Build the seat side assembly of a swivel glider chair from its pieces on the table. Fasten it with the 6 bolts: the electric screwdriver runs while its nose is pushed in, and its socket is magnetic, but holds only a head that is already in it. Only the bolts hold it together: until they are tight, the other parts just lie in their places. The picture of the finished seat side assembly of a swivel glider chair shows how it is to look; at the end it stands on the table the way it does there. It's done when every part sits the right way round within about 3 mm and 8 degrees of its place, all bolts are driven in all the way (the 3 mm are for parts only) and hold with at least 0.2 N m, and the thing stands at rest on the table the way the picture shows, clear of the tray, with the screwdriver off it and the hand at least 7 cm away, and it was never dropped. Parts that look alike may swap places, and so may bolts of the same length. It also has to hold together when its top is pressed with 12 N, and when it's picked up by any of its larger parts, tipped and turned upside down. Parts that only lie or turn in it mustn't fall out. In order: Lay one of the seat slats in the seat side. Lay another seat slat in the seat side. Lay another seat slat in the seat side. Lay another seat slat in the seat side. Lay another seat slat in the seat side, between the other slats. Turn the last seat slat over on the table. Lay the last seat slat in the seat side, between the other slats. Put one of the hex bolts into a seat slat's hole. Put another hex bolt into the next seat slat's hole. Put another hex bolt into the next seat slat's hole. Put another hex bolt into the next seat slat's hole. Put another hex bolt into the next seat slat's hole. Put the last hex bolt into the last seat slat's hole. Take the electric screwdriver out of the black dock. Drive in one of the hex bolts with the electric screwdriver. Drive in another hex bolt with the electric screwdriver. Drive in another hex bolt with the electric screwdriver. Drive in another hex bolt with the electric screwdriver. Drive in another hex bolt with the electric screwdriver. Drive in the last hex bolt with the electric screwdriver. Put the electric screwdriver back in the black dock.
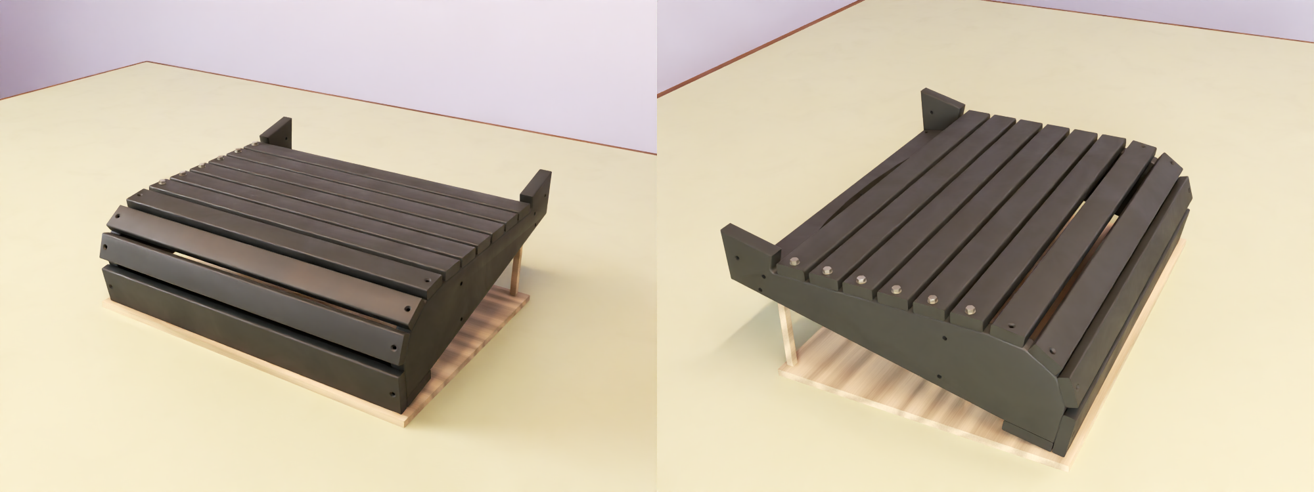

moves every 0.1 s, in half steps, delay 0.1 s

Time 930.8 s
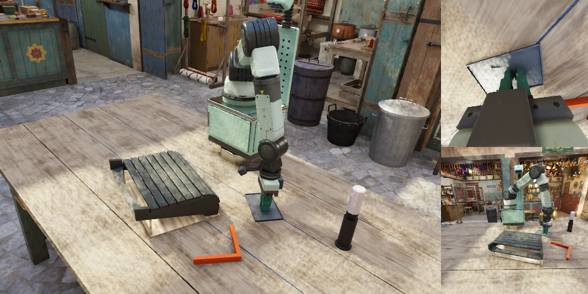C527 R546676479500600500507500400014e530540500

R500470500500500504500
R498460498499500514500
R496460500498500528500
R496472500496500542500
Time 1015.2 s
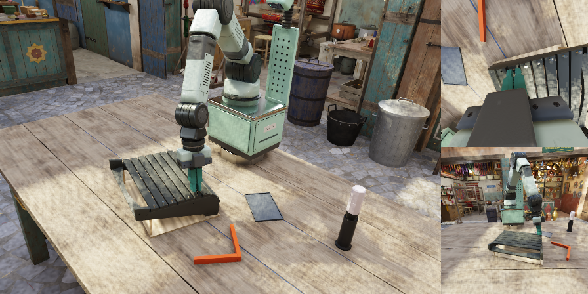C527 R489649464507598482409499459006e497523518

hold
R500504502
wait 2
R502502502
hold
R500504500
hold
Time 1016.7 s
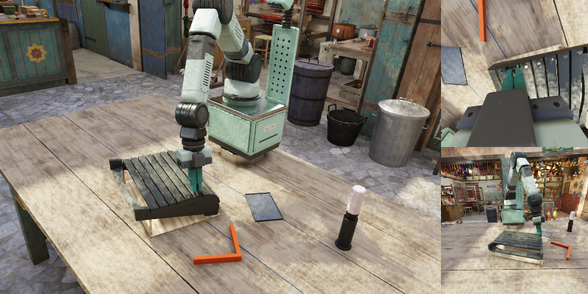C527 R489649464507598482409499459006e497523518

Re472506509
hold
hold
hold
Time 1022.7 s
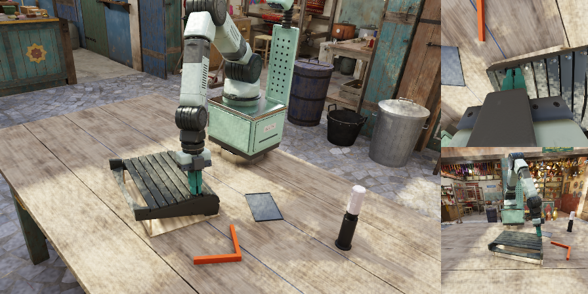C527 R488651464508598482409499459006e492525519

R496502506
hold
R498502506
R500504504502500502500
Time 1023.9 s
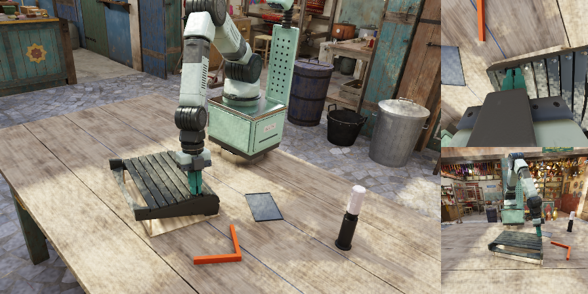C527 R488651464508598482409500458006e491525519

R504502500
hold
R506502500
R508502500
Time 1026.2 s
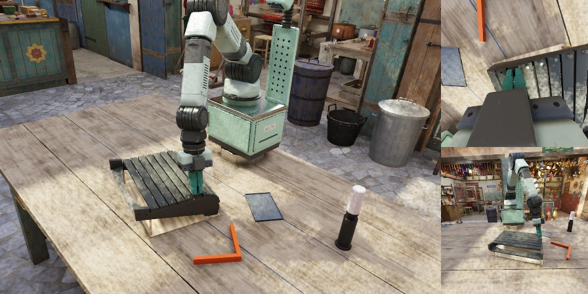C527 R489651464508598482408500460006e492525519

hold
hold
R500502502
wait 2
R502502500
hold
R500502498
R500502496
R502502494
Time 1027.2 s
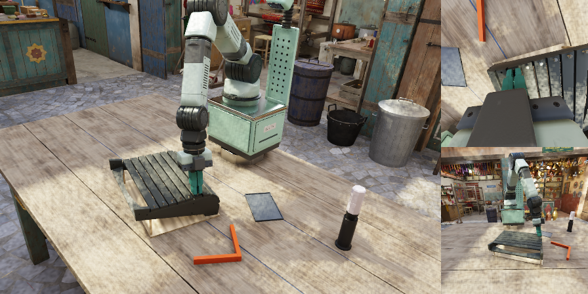C527 R489651464508598482408500460006e492525519

R500502492
R498502492
R498500494
R500500498
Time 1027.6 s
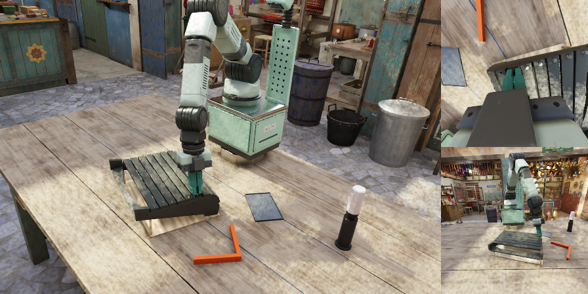C527 R489651464508598483408500460006e492525518

R500500500498498500500
R500502500
R500502502
hold
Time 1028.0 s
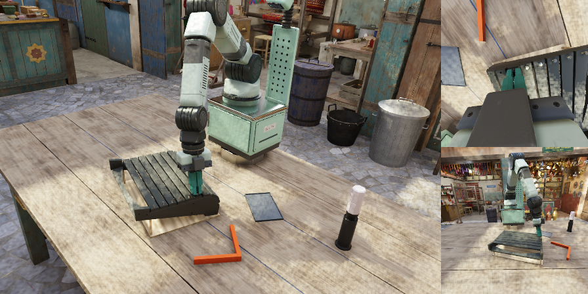C527 R489651464508598482409500459006e492525519

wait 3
R500502500
R498504500
R498502500
R496502500
R494502500
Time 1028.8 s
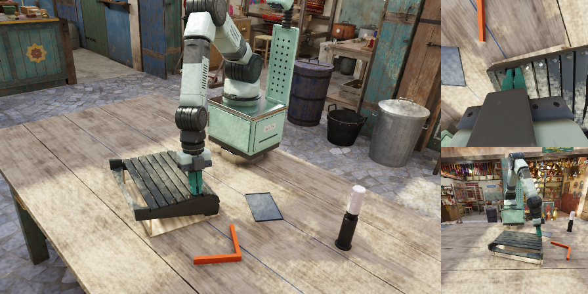C527 R489651464508598482409500459006e492525519

R492502500
R490502501
R492500500
R492498500500500502500
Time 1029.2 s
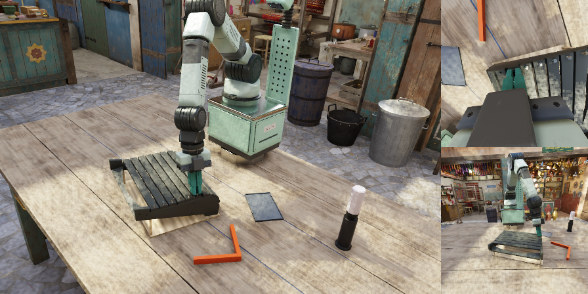C527 R489651464509598482409501459006e491526519

R496494500
R498494500500498502500
R498496500
R498498500500498502500
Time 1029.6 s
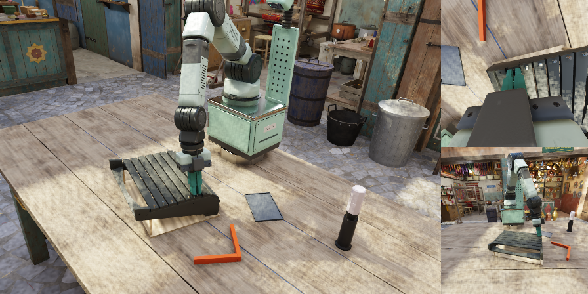C527 R489651464509598482409501458006e491526519

R498502500
R498504500
R498506500
hold
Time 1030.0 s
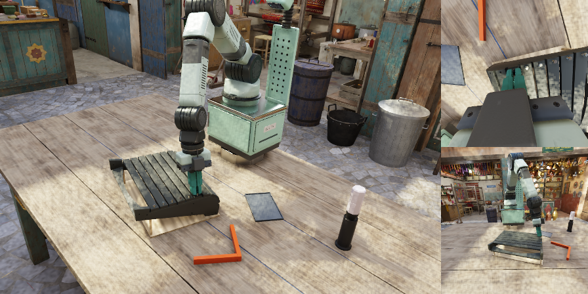C527 R489651464509598482410500457006e491526519

R498504500
R500502502
hold
R500502502502498500500
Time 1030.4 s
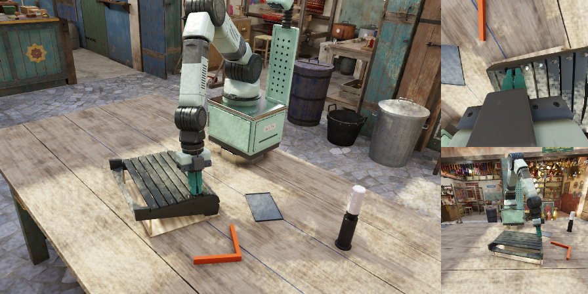C527 R489651464509598482410500457006e491526519

hold
R498502504
R498502506
R498504508
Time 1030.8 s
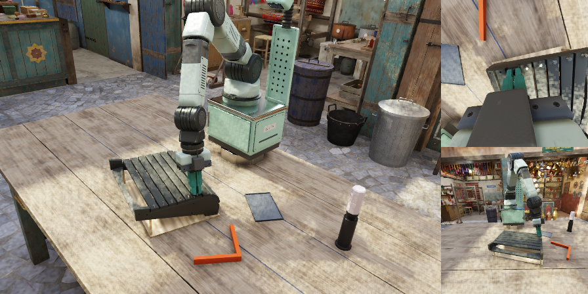C527 R489651464509598482410500456006e491526519

hold
R498502506
R500502502
R500504500
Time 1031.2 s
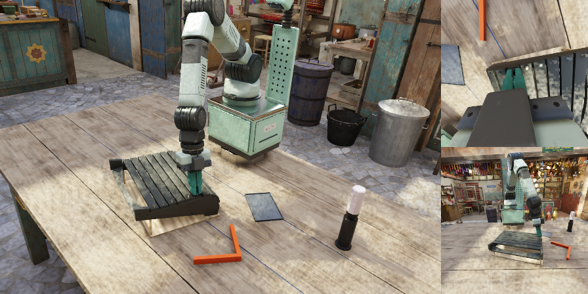C527 R489651464509598481410500456006e490526519

R502504498502502502500
hold
R502502498500500500500
hold
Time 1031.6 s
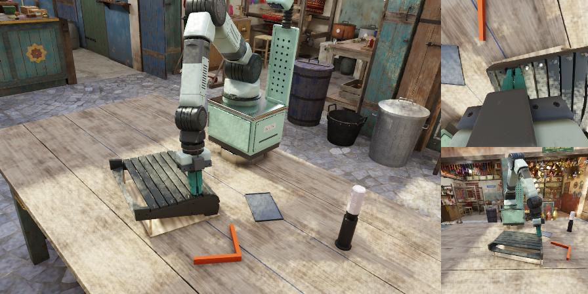C527 R489651464508598482410500457006e491526519

hold
R500502500
R502502500
hold
R502502502
R504502504
R504502506
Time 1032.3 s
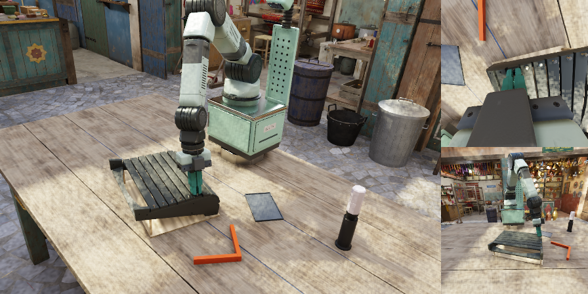C527 R489651464508598482410500457006e491526519

R504502506
R506502506
hold
R504504504
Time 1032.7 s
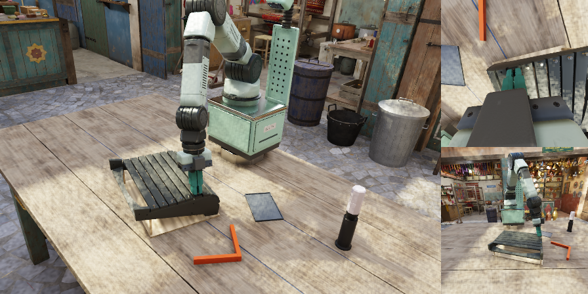C527 R489651464508598481409499457006e491525519

R504504502502502500500
R502504502
R502504500502502498500
R500504500502502498500
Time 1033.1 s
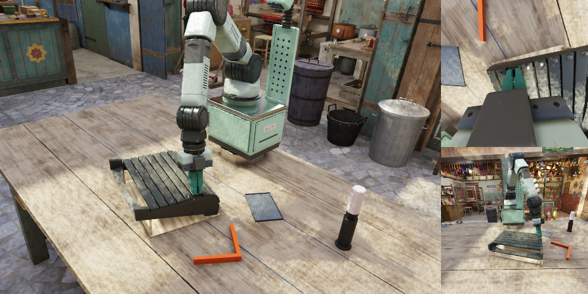C527 R489651464507598481409499459006e492525519

hold
R500502498
hold
R498502500
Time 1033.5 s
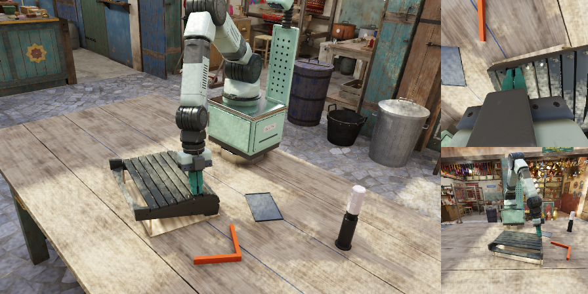C527 R489651464508598482409500459006e492525519

R500502500
R502502498
R504502500
hold
R506502498
R510502497
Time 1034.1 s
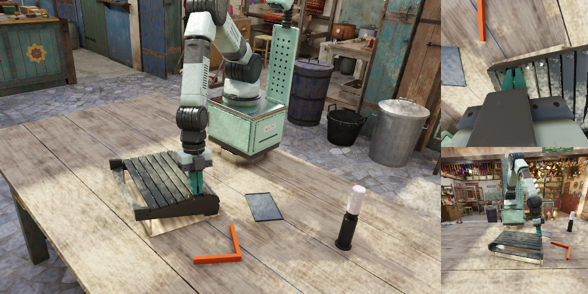C527 R489651464508598482409500459006e492525519

R510502495
R510500495
R506498498500500498500
R504496498500502498500
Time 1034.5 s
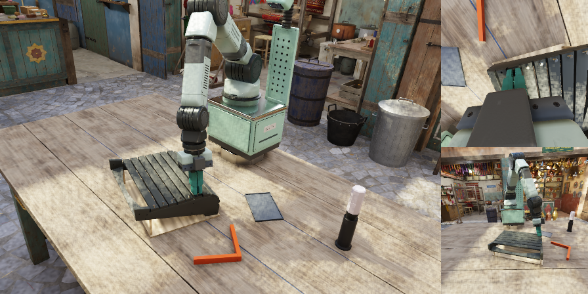C527 R489651464507598482408499460006e493525518

R502494498
R502496498
R502498498498502500500
R502502498
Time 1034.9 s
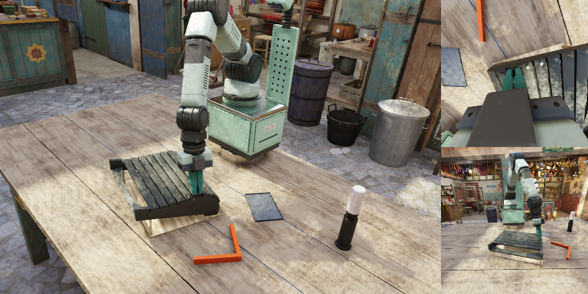C527 R489651464507598482408500461006e493525518

R502504498
R502506498
R502504500
hold
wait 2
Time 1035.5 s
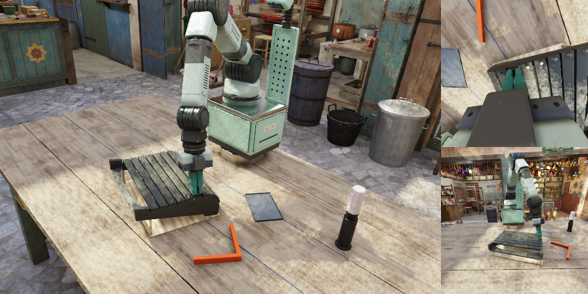C527 R489651464507598481408499462006e493525518

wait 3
Re449512519
hold
hold
R502502500
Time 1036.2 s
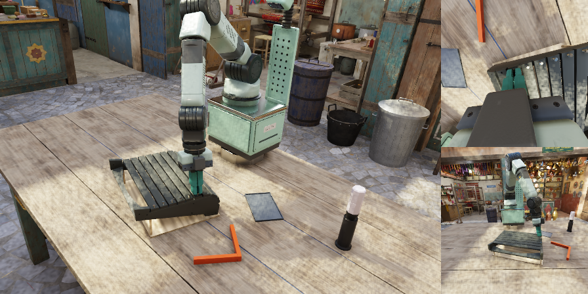C527 R489651464507598481408499462006e487526521

hold
R502504502
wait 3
R502502502502500498500
hold
R502504502
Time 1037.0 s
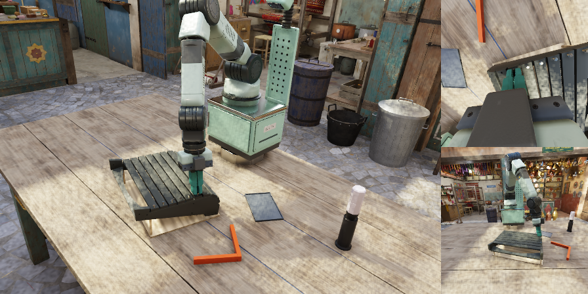C527 R489651464507598481408500462006e486526521

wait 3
R500504500
hold
hold
R498502500
hold
hold
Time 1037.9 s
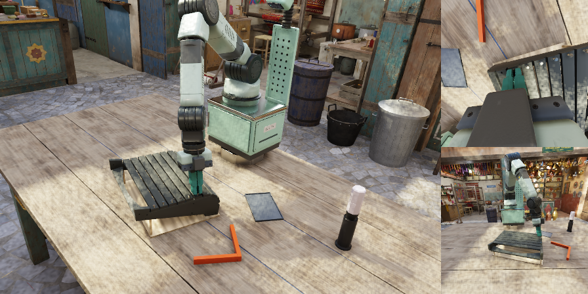C527 R489651464508598482408500462006e486527521

R498504500
hold
hold
R500502500
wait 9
R498502500
R498502500500508500500
R500504500500524500500
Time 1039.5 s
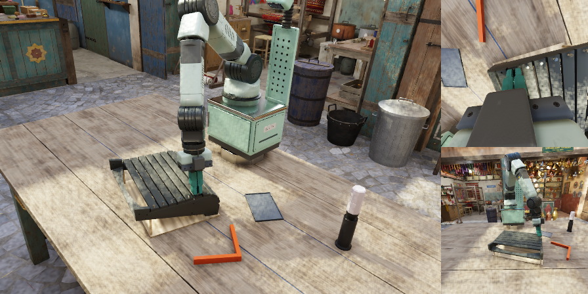C527 R489651464508598482408500462006e486527521

R502502502500534502500
R502502502500538502500
R502502500502540500500
R502502500502540500500
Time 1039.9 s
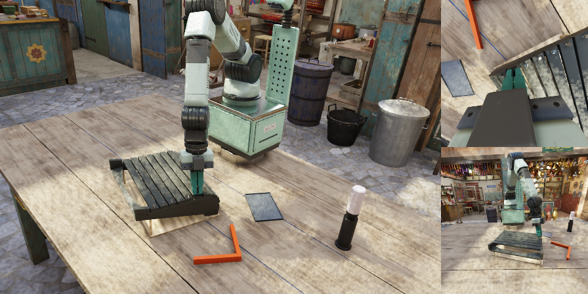C527 R490651465503598480401500483006e492525519

R502502500500540500500
R502502500500538500500
R502502500500538500500
R504502500500540500500
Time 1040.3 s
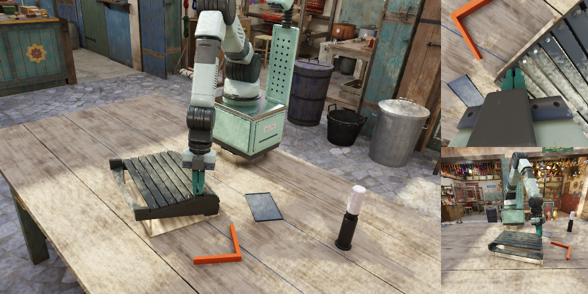C527 R490651465497598480401500512006e500523516

R504502500500540500500
R504504500500538500500
R502504500500538498500
R502502500500538498500
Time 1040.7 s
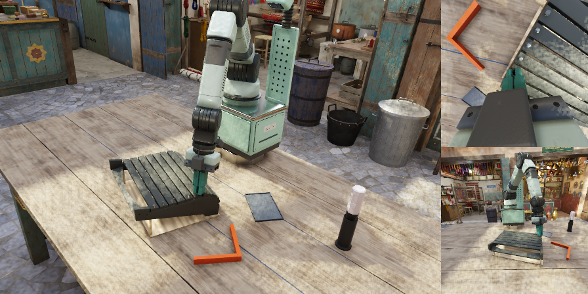C527 R491651464491598482409500540006e509523513

R502502498502540500500
R502502498502538500500
R502502498500538500500
R502502498500540500500
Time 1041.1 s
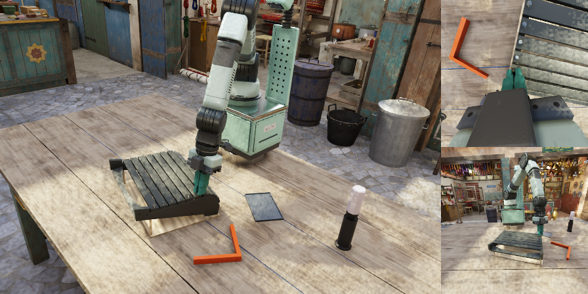C527 R491651464487598485424500565006e517524511

R502502498500540500500
R502504498500538500500
R502504498500538500500
R502502498500540500500
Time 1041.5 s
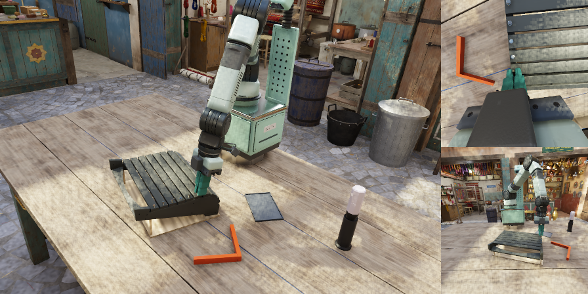C527 R492651464483598489446500584006e524526509

R502502498500530500500
R500502498500516500500
R500502500
hold
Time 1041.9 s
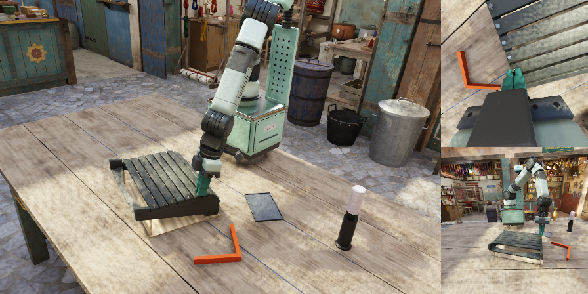C527 R492651463481598493465500594006e530528507

hold
hold
hold
R500502500
hold
R500500500
R500498500
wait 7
R500498500500500500506
hold
hold
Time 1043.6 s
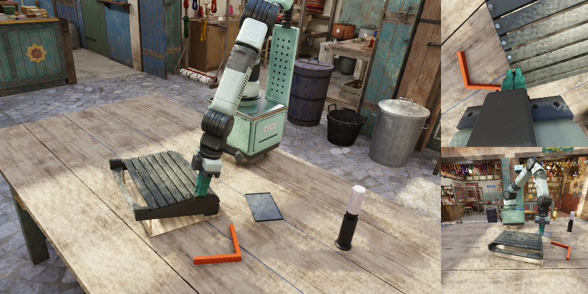C527 R492651463481598493465500594006e530528507

hold
hold
hold
hold
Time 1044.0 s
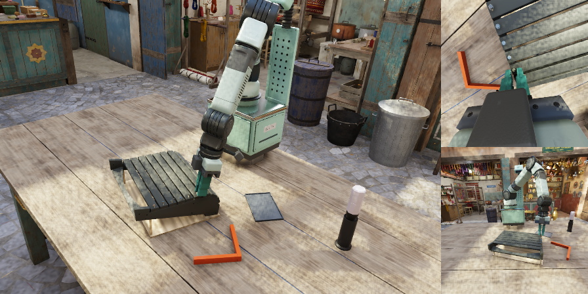C527 R492651463481598493465500594012e530528507

hold
hold
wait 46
R502494500500500500540
R504478500500498500540
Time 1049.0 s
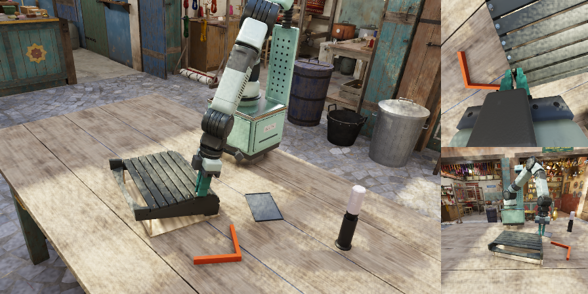C527 R492651463481598493465500594012e530528507

R512460497500498498540
R528442493500496498537
R546428490502492498500
R555422489502488498500
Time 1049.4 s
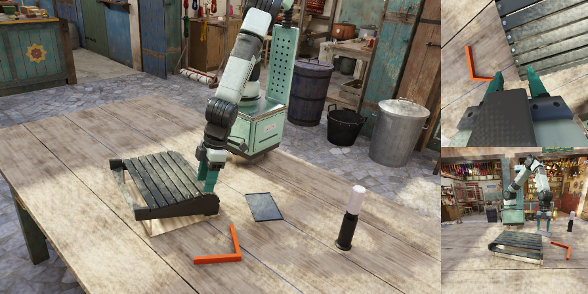C527 R497641462483598493463500593059e532523512

R557418489502488498500
R559418489502488498500
R559418489502488498500
R563420487502488496500
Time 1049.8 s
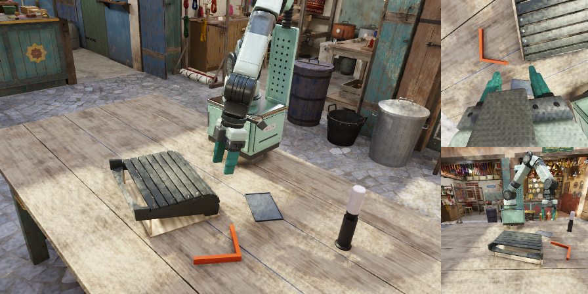C527 R510623460485599492454500589060e539513521

R567430484502486496500
R577446482504484496500
R589460479504482496500
R595480481504482496500
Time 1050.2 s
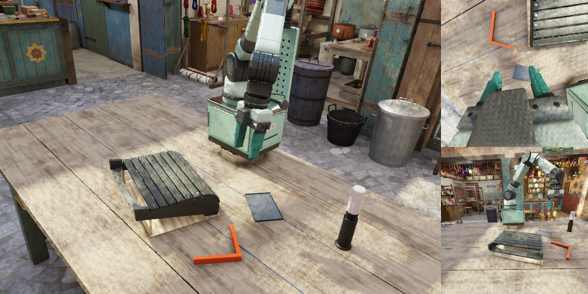C527 R525609456489599493445500583060e542508529

R601494481502480496500
R599500481502480496500
R597500479504480496500
R599498477504480496500
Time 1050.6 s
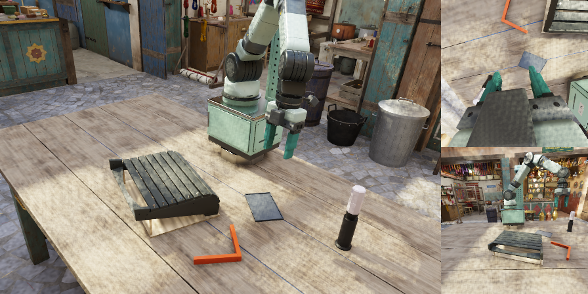C527 R547607451492599493433500574060e548510528

R603500478504478496500
R605508480504478496500
R597516481504480496500
R597526483504482496500
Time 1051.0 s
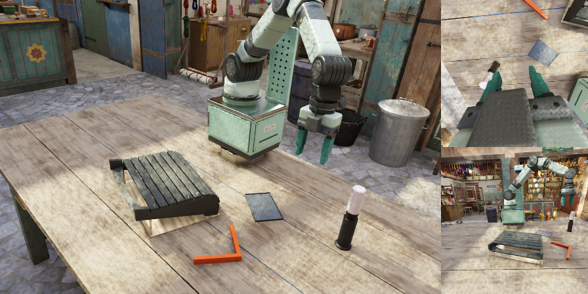C527 R569608447496600496422500563060e555516524

R593532483504482496500e543550472
R589536481504482496500
R583540482504482498500
R567536486502486498500
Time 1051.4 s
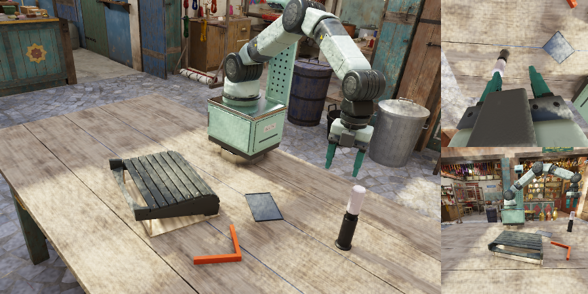C527 R589615443499600499414500551060e564527517

R555532489502490498500
R540522492502492498500
R526514495
R512506497
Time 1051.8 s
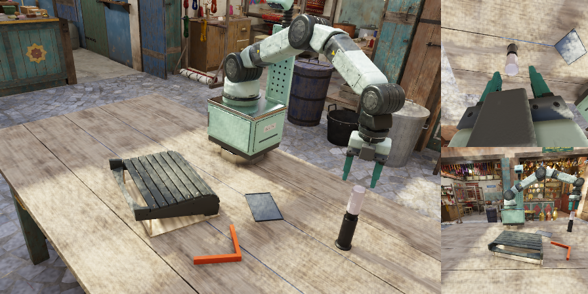C527 R600621441500600500410500545060e569538512

hold
hold
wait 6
R500500500500498500500
hold
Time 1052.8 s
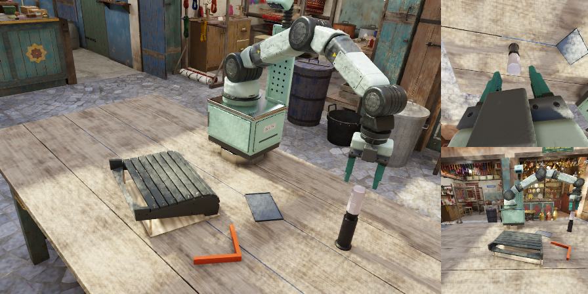C527 R601622440500600500411500545060e570539512

hold
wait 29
R500502500500506500500
R502506500500518500500
R502510500500526500500
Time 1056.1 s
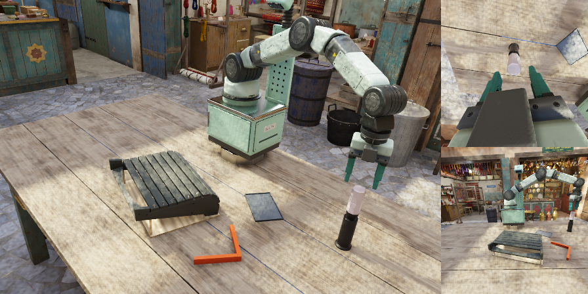C527 R601622440500600500411500545060e570539512

R502512502500530500500
R500520502500528500500
R502534500500520500500
R502546498500512500500
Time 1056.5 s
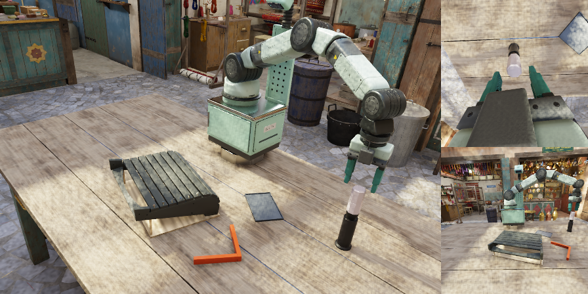C527 R601625441500600500422500563060e571540512

R502556500
R500556500
R498550502
R498538500
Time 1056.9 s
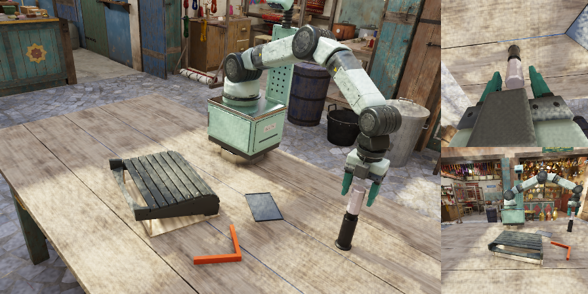C527 R601636440500600500426500567060e573546510

R500526500
R500516500
R500512500
R500510500
